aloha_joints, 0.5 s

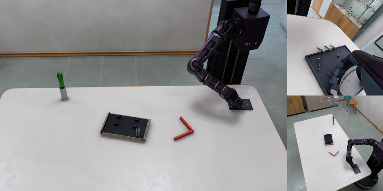R joints 38 54 -74 101 95 -58 -69, 317 -142 -1, -13 -2 -99, -22 98 1, 0, tips 15 33 90, 16 46 91, 5 37 58, -8 34 52, -18 33 47. Torso joints 686. Base. Camera 1550 -1029 1328, -73 17 -66, 22 97 1
[0.657, 0.942, -1.293, 1.769, 1.656, -1.005, -1.203, 0.00, 0.015, 0.033, 0.090, 0.016, 0.046, 0.091, 0.005, 0.037, 0.058, -0.008, 0.034, 0.052, -0.018, 0.033, 0.047, 0.686, 0.000, 0.000, 0.000]

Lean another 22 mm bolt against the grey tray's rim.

[0.657, 0.942, -1.293, 1.767, 1.657, -1.006, -1.205, 0.00, 0.015, 0.035, 0.089, 0.016, 0.044, 0.090, 0.005, 0.036, 0.059, -0.008, 0.034, 0.052, -0.018, 0.033, 0.048, 0.686, 0.000, 0.000, 0.000]
